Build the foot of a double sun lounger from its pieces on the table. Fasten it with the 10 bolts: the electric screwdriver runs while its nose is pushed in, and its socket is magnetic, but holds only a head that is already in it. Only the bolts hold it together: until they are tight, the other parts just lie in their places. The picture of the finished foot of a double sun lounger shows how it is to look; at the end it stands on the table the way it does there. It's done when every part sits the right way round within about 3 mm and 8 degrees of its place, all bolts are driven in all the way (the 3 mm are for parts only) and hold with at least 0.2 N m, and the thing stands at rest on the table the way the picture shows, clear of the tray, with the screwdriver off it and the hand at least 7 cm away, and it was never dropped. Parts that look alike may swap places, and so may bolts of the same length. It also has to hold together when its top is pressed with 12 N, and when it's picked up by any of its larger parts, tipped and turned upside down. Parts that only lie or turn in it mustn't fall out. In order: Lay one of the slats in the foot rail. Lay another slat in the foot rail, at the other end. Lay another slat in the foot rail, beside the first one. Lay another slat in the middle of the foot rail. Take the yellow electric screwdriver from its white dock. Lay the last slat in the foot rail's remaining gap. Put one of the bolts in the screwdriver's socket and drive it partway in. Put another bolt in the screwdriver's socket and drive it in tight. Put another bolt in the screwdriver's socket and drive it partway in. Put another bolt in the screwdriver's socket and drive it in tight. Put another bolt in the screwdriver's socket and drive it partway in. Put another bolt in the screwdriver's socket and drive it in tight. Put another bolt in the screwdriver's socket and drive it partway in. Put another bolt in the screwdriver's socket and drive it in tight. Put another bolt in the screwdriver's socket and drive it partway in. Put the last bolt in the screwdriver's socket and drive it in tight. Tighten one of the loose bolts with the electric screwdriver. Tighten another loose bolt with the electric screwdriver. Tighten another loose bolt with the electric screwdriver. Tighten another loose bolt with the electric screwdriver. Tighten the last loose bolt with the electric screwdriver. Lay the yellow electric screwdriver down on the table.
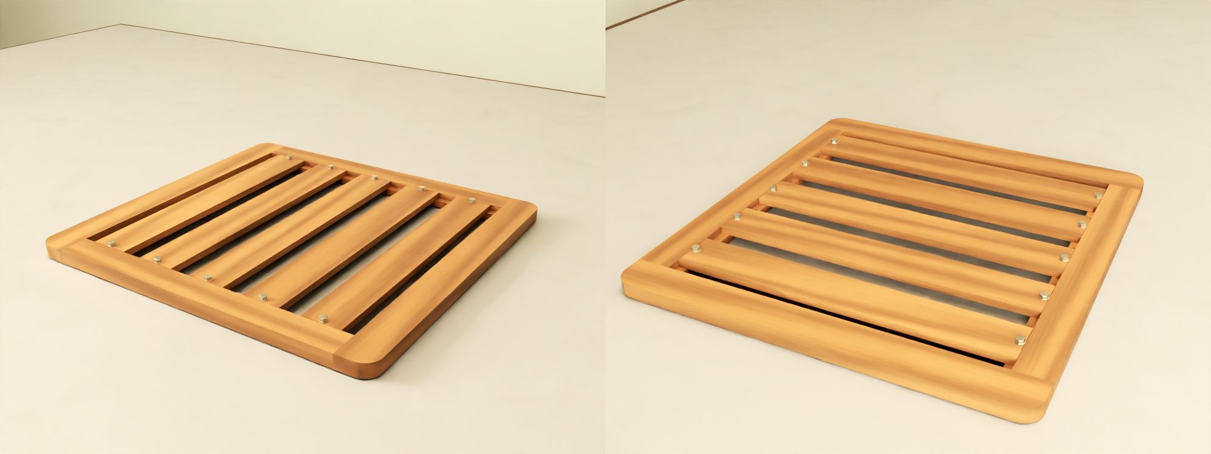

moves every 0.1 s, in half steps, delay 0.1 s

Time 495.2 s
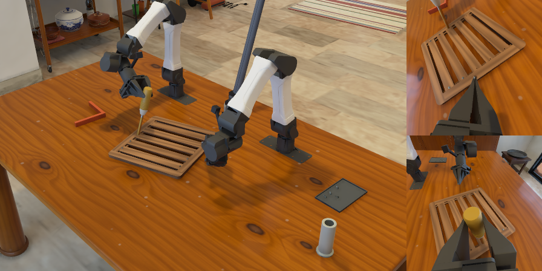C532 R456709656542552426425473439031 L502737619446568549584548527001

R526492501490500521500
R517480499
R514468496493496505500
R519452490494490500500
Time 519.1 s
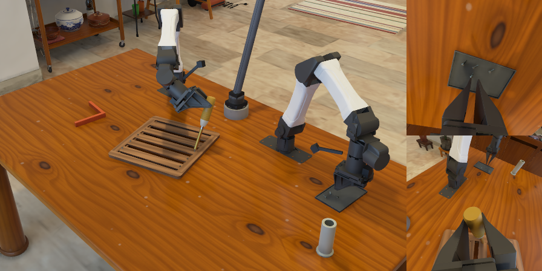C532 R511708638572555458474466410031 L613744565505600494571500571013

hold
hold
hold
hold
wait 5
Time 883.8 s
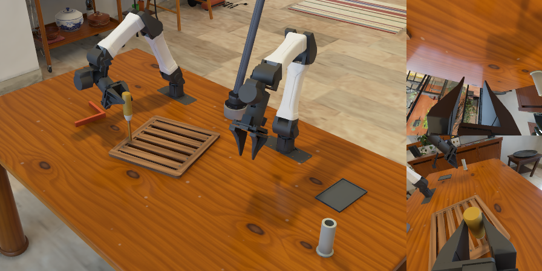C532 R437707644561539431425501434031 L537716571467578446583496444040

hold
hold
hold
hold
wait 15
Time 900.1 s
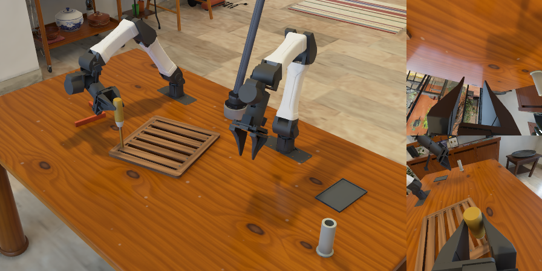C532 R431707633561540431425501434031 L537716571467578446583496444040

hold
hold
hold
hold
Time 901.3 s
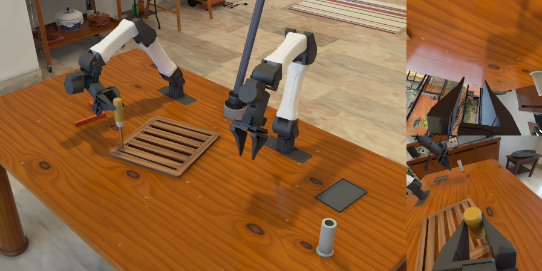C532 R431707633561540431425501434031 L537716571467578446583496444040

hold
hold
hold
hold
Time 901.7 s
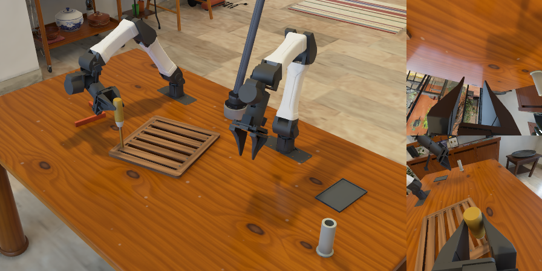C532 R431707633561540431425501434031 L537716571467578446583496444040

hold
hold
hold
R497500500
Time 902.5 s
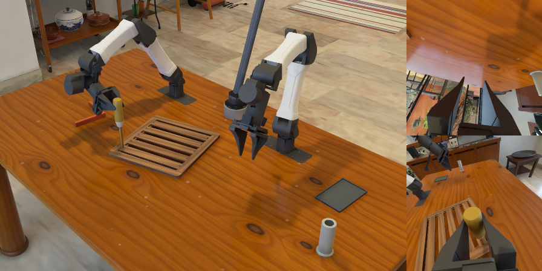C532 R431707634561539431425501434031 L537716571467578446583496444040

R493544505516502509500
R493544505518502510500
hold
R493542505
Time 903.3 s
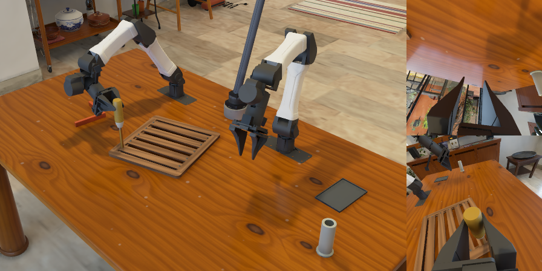C532 R430708634561539431425501434031 L537716571467578446583496444040

hold
R493544505
hold
hold
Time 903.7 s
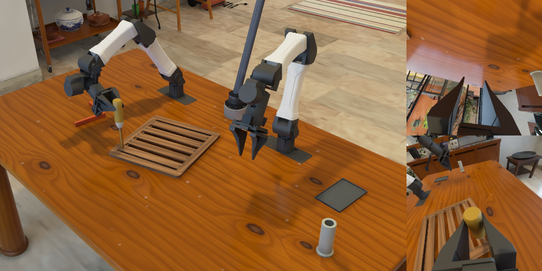C532 R430708634561539431425501434031 L537716571467578446583496444040

R495546503
hold
R492544503
R492544503521504510500
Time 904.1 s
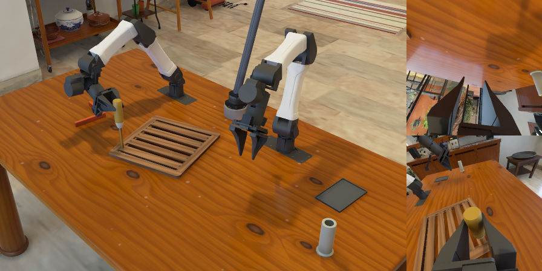C532 R430709634561539431425501434031 L537716571467578446583496444040

R492544503
hold
hold
R493546505
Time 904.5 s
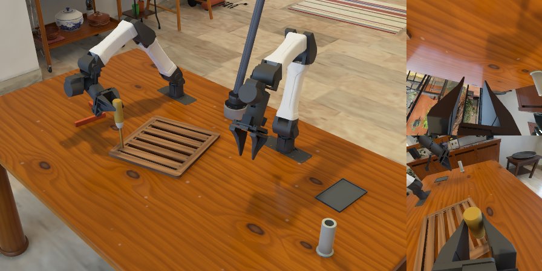C532 R430709634561539431425501434031 L537716571467578446583496444040

hold
R493542505518504510500
R495534503515502508500
R497522503510502506500
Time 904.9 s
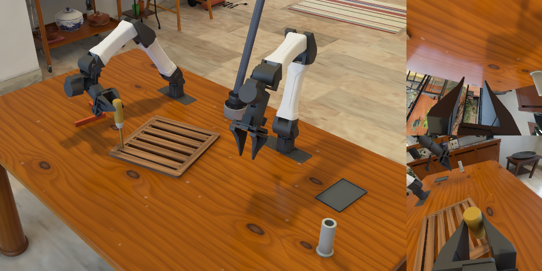C532 R430709634561539431425501434031 L537716571467578446583496444040

R497508503506502502500
R499500502502500501500
R501494498500500500500
R501492498500500500500
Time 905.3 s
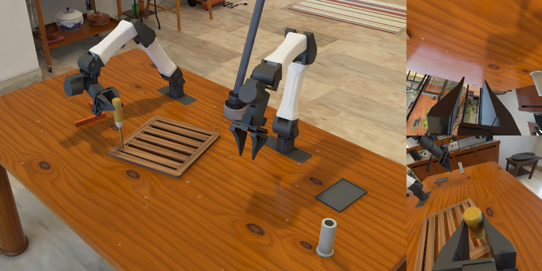C532 R430707634562537431425501434031 L537716571467578446583496444040

hold
hold
hold
hold
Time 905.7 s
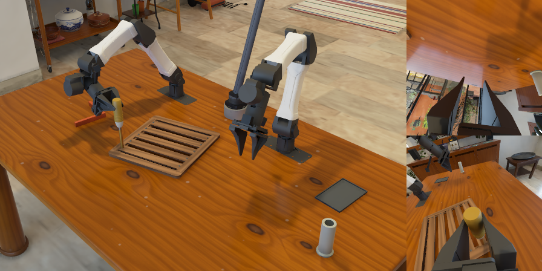C532 R430707634562537431425501434031 L537716571467578446583496444040

hold
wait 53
R504496501499500502500
R510498501499500507500
R520502501498502514500
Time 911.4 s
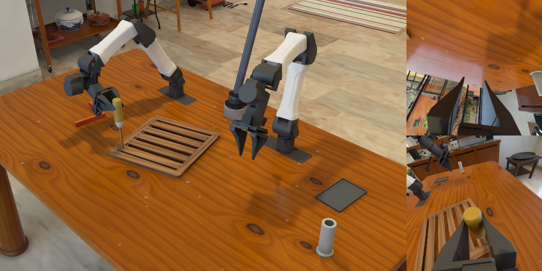C532 R431707634562538431425501434031 L537716571467578446583496444040

R533506502495504524500
R546508503495504533500
R554512502493504539500
R558514503491504540500
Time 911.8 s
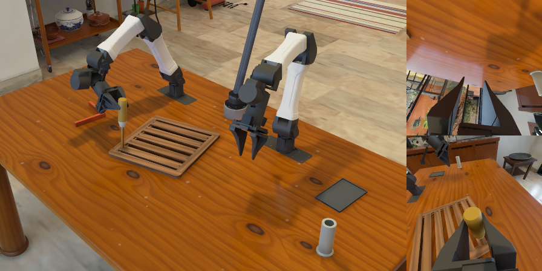C532 R438708634554545429425487435031 L537716571467578446583496444040

R557514505490504539500
R550508504491504535500
R538500502490502526500
R527490500491498516500
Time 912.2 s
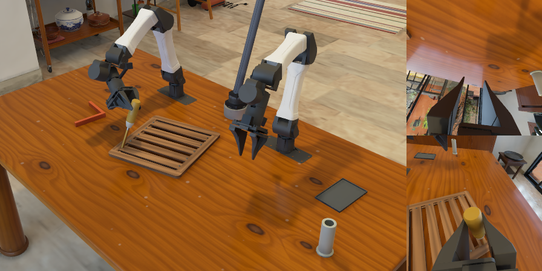C532 R447710635539553425428467439031 L537716571467578446583496444040

R520476499493496508500
R510466501495498506500
R493460508495500509500
R471466518498504517500
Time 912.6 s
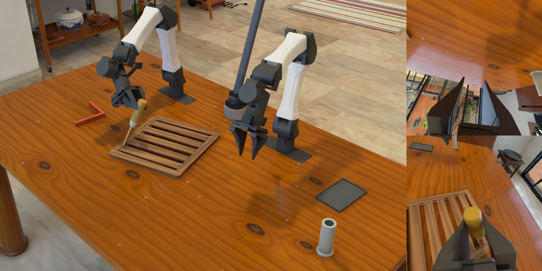C532 R449708636536555425429464439031 L537716571467578446583496444040

R443486532503510527500
R418508548509518535500
R407520564514520542500
R406524574519518543500
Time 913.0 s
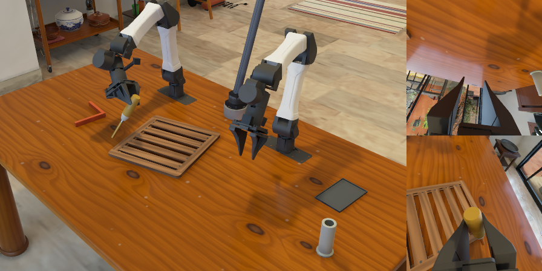C532 R438709644519565427431456443031 L537716571467578446583496444040

R412528583523516541500
R418532591525516538500
R422532599528514538500
R426532606531512535500
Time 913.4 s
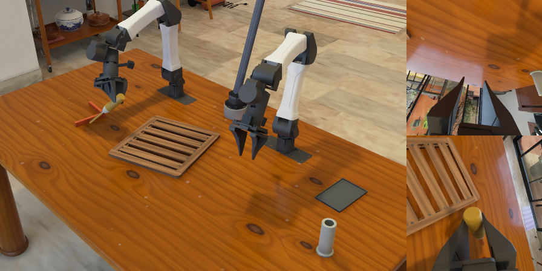C532 R424715658496578437436450442031 L537716571467578446583496444040

R434532607532510530500
R444536610534510527500
R455540612536508523500
R467542614538506520500
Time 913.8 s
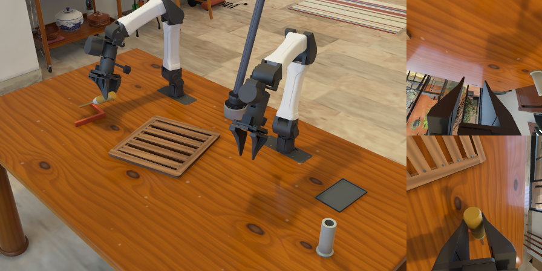C532 R411724682474588461440454434031 L537716571467578446583496444040

R474542615538506517500
R480540620541506514500
R487538624540504511500
R496536626543504508500
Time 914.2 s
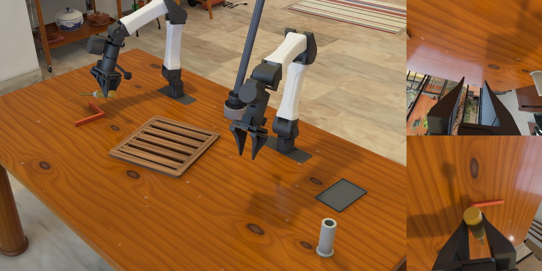C532 R407732704466593487441468426031 L537716571467578446583496444040

R504534626544504504500
R510532620541502501500
R513532607537502500500
R511534584530502499500
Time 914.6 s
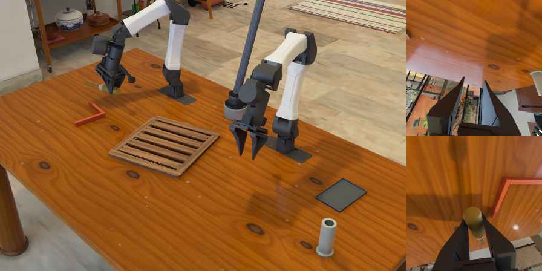C532 R409738725465593510440486421031 L537716571467578446583496444040

R502540552520502501500
R495540527
R492532512505500504500
R492518506
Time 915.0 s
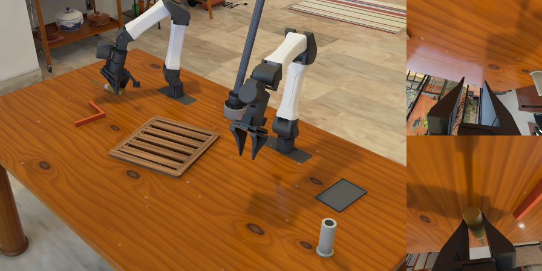C532 R411747736467592523439498421031 L537716571467578446583496444040

R492508503
hold
hold
hold
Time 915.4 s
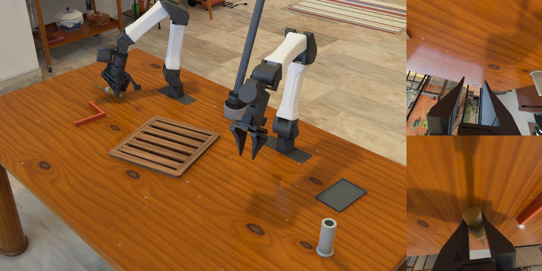C532 R412749736467592523439498421031 L537716571467578446583496444040

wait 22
R489500504
R490506505
R490510505503502505500
R492512503
R492512503
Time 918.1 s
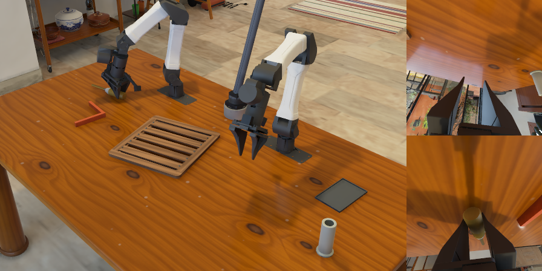C532 R412751736467592523439498421031 L537716571467578446583496444040

R492508503
R490504502
hold
hold
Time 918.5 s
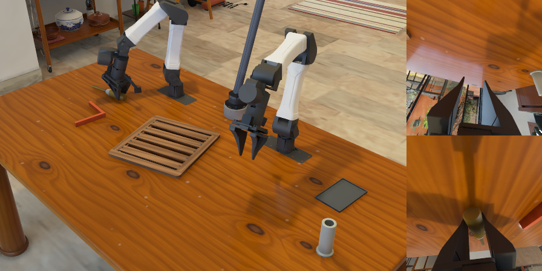C532 R412752736467591524439499421031 L537716571467578446583496444040

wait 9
R493504499499500502500
R495506496499500502521
R495508496499498502500
R492506493
R488506489493500505500
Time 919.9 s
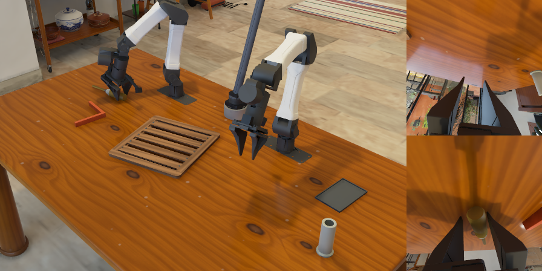C532 R413752737469591526439502421051 L537716571467578446583496444040

R488504489
R489496488
R489486488
R489468488
R492452491
R495440493
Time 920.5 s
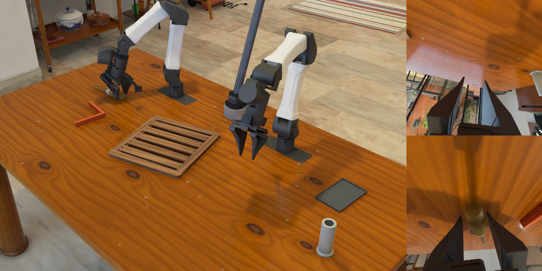C532 R412748737467591524439499421052 L537716571467578446583496444040

R498432496
R500428494
R504428493
R504432495
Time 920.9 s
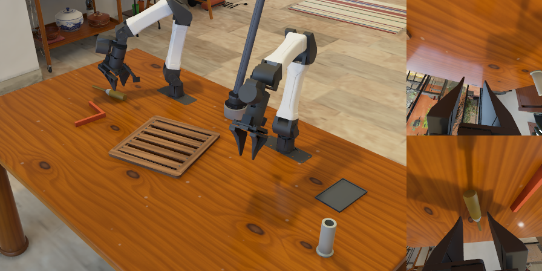C532 R411736736467591524439498421052 L537716571467578446583496444040

R504438498
R504452498
R503470497
R501484498
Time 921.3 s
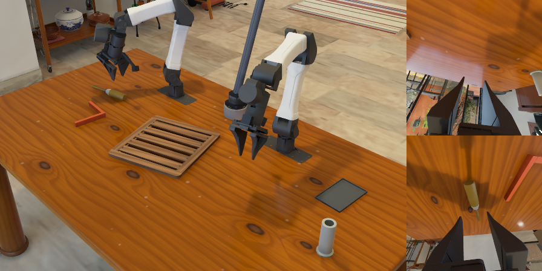C532 R412726736467591524439498421052 L537716571467578446583496444040

hold
R501498498
hold
hold
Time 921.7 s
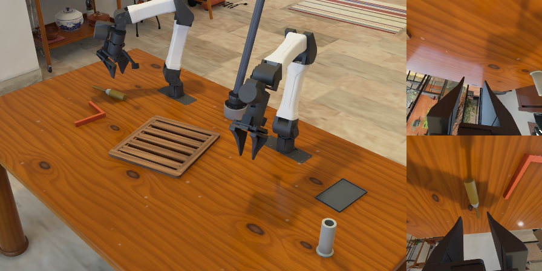C532 R412724736467591524439498421052 L537716571467578446583496444040

hold
hold
hold
hold
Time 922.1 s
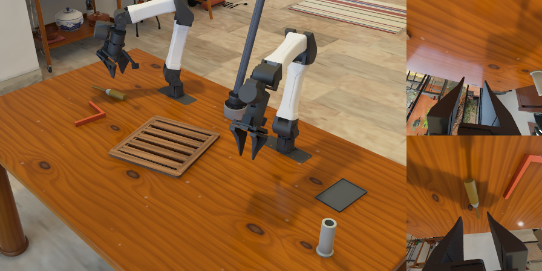C532 R412724736467591524439498421052 L537716571467578446583496444040

hold
hold
hold
hold
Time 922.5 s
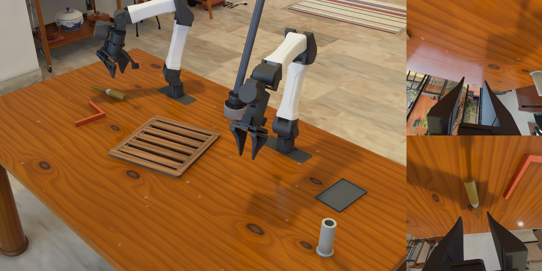C532 R412724736467591524439498421052 L537716571467578446583496444040

done
